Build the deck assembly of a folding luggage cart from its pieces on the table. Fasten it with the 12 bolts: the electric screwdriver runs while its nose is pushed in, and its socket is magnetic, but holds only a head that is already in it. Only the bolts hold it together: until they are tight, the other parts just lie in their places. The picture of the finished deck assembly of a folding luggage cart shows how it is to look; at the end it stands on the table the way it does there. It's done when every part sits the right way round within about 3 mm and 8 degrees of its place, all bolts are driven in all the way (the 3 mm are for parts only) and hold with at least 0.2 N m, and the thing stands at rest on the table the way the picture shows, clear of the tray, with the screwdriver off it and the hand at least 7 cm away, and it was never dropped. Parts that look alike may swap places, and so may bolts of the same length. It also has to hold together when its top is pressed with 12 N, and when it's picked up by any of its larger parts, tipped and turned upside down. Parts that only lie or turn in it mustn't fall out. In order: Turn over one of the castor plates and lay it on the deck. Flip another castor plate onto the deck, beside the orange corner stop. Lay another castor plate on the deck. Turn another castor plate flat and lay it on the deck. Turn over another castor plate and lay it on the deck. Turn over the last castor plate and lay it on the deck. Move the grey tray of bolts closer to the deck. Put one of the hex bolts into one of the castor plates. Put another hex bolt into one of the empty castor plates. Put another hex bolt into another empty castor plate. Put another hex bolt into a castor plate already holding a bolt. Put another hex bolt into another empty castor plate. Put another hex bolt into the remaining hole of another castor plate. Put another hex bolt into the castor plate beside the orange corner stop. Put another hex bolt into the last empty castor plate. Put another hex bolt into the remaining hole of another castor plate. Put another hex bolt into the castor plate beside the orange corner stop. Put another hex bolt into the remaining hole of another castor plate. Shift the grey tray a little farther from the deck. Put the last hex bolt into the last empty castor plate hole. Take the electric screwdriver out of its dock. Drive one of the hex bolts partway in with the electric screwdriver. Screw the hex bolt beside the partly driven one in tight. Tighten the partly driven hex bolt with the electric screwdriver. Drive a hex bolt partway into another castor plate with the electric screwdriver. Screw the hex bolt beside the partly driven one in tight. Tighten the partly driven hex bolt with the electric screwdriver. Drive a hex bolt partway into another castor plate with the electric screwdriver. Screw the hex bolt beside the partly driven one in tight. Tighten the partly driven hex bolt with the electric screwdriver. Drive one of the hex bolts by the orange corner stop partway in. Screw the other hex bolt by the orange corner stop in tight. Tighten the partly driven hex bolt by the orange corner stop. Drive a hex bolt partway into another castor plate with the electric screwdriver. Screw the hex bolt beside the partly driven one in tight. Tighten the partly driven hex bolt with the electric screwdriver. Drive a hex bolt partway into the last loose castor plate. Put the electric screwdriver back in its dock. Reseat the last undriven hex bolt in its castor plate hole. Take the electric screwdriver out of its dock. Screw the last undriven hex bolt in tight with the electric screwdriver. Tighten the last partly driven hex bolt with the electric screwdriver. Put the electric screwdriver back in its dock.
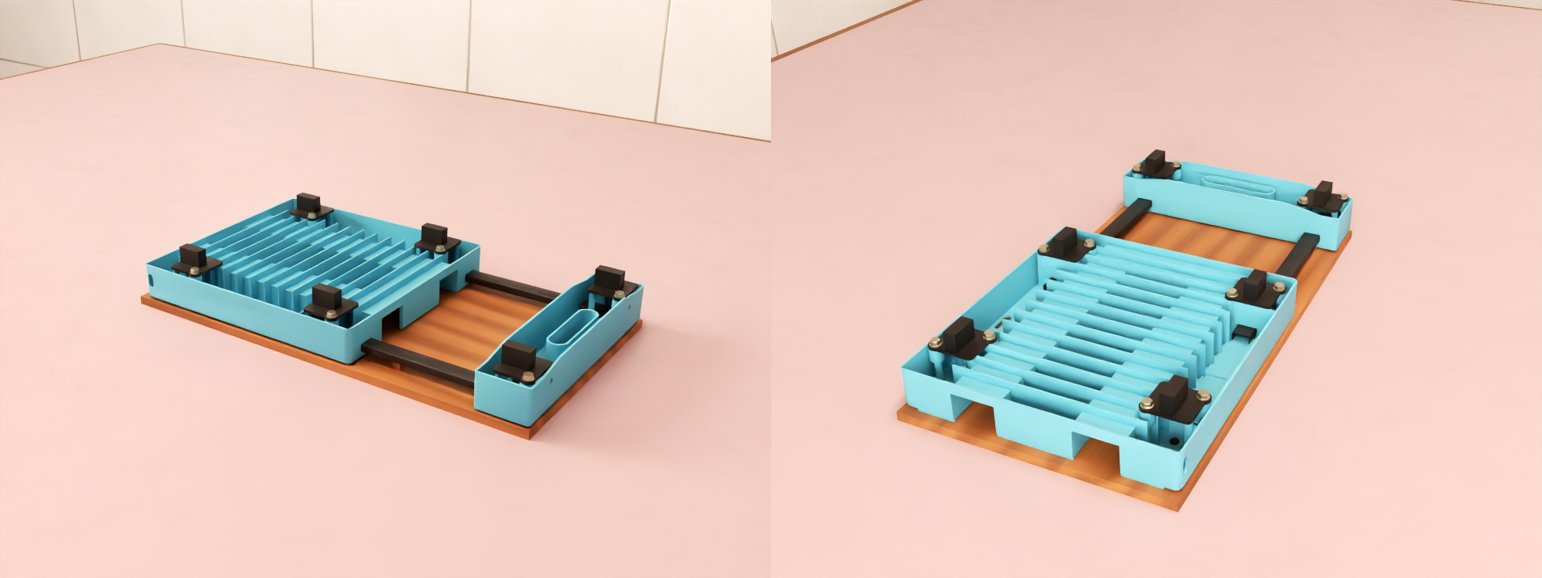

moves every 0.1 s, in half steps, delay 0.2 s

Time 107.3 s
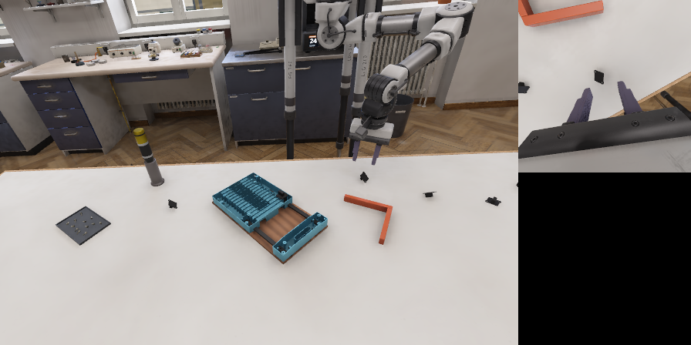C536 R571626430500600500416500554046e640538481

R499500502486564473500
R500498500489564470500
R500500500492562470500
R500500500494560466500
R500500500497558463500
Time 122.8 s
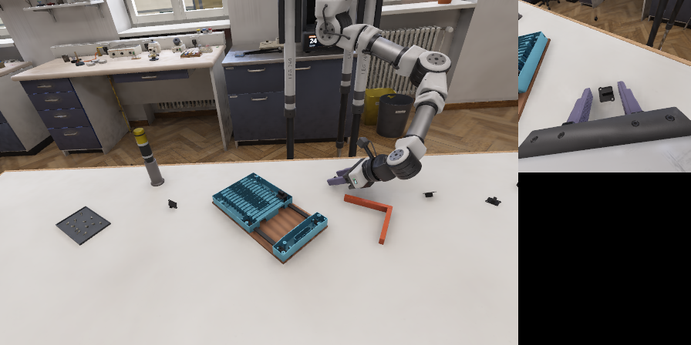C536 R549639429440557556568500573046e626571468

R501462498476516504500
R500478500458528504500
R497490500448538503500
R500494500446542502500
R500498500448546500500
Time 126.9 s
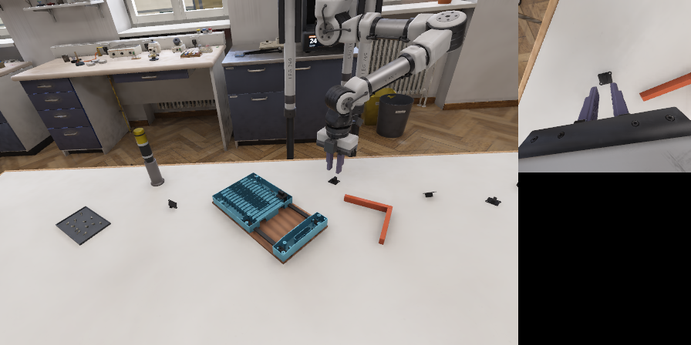C536 R549632428500600500573500432022e627544463

R501540498
R498534499
R500524500
R501514498
R500506500
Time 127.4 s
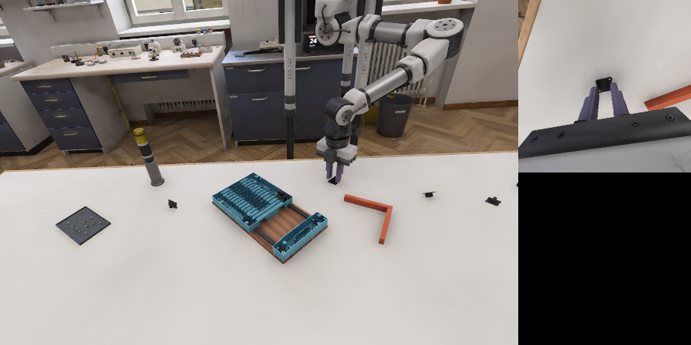C536 R549641427500600500574500432022e625549462

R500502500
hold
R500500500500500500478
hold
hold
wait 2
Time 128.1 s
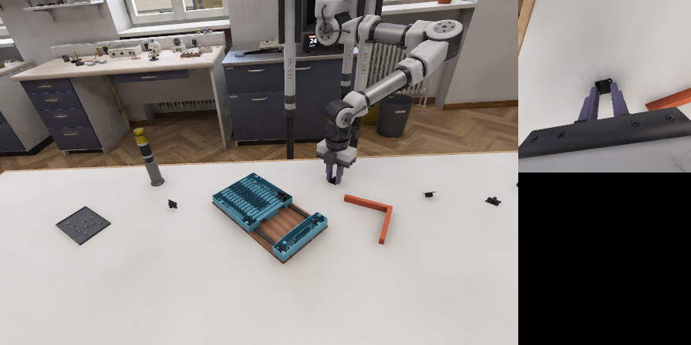C536 R549642427500600500574500432011e625549462

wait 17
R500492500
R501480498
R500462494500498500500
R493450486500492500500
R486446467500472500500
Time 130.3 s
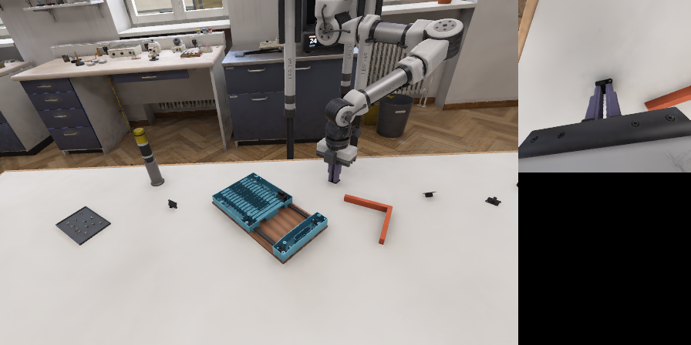C536 R549639427500600500574500433007e626547462

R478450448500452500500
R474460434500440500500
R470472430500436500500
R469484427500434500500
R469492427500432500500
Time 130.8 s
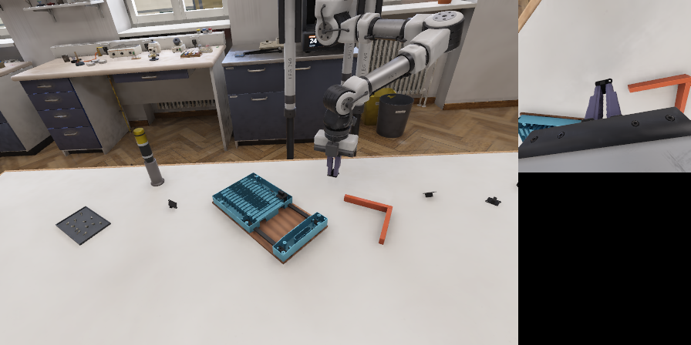C536 R544626415500600500593500464007e619543456

R469498425500432500500
R469502422500434500500
R467506421497434500500
R467508421497436500500
R469510427498442499500
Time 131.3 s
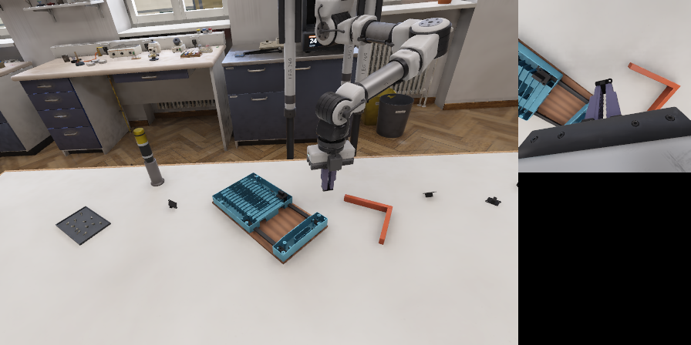C536 R536625395500600501597499524007e604546447

R475510437498452499500
R482510456497464500500
R489508473499478502500
R496504486500490500500
hold
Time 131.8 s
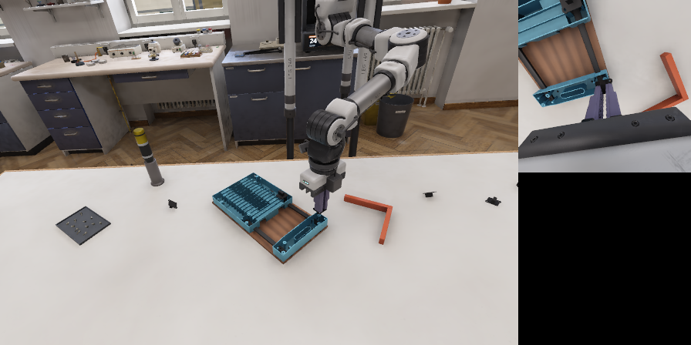C536 R529628380500600500577500564007e591549441

hold
hold
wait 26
R500502500
R499508502
R499516502497500500500
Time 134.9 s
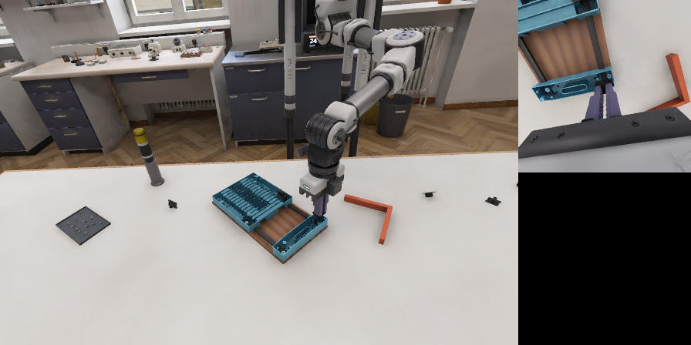C536 R529628378500600501575499566007e590549441

R499522502
R500522500
R498516499
R498508499
R500504500
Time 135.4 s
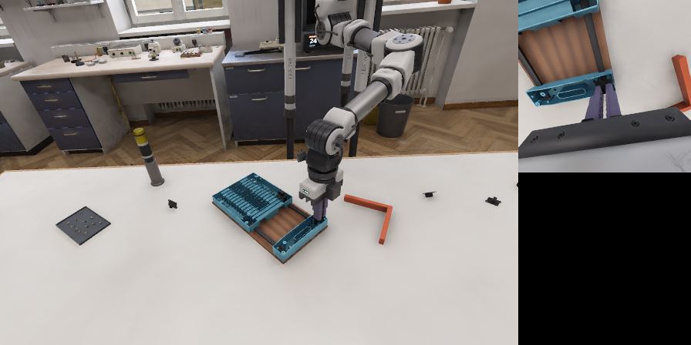C536 R529633379500600499575500566007e590552441

R502504501
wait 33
R500500500500500500514
R500500500500500500509
hold
hold
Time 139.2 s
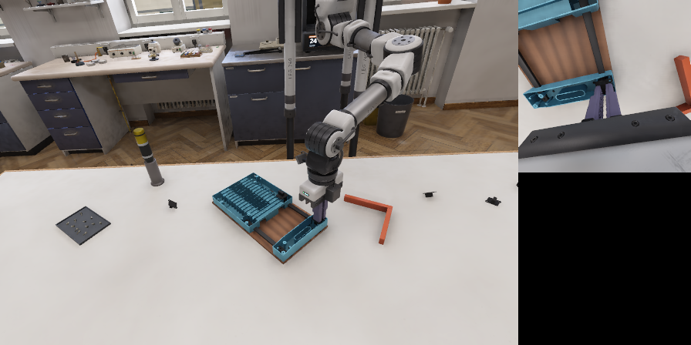C536 R529633379500600499575500566007e590552441

hold
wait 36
R500496500
R498486499
R506476500500498500506
R523466501
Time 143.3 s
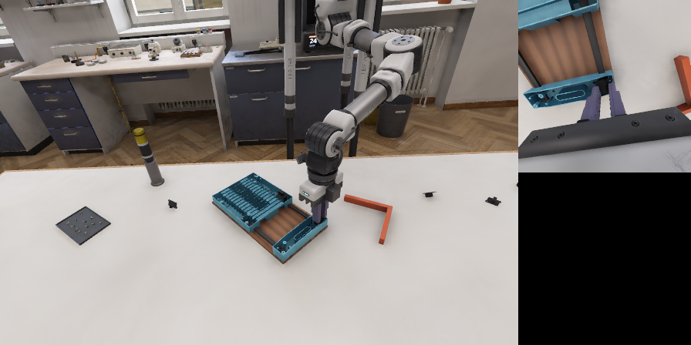C536 R529633379500600499575500566016e590551441

R547464506500490500500
R572472511500476500500e562486523
R591482513500464500500
R601490514503458500500
R605492512502456501500
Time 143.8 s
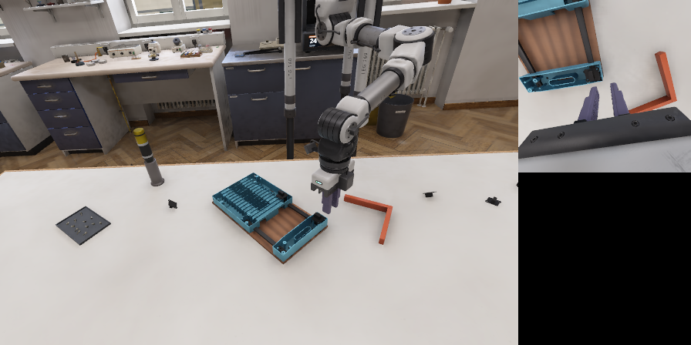C536 R540625380500600499567501575022e603547446

R605498515500456500500
R605500515500458500500
R603502514500460500500
R603504514502460501500
R605504512503460500500
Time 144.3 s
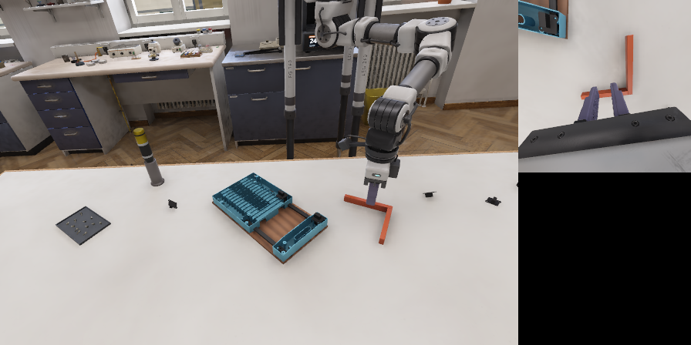C536 R568624384500600499533501594022e620545457

R605504512501462498500
R603504514500462500500
R602504515500462500500
R602506515500464500500
R602508515500464500500
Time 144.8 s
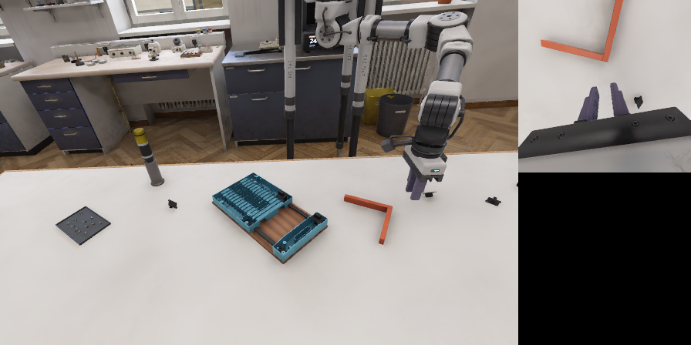C536 R595625387500600500497500600022e632544469

R603508514500464500500
R603508514500464500500
R602508512500464500500
R602510512500464500500
R603512514501464498500
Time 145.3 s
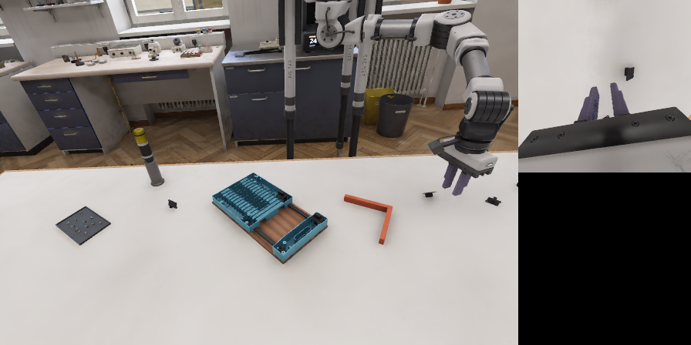C536 R622627391499600500465500593022e639546478

R599514513501466498500
R589512512500470500500
R573512509498476499500
R552508507498482499500
R530504504500490500500
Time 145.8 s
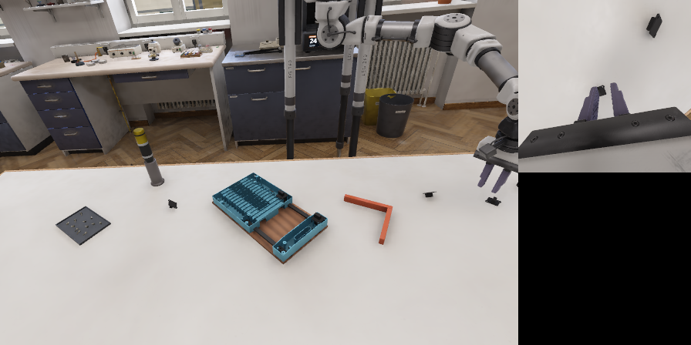C536 R648630394499600500438499579022e641549481

R513502503500496500500
hold
hold
hold
hold
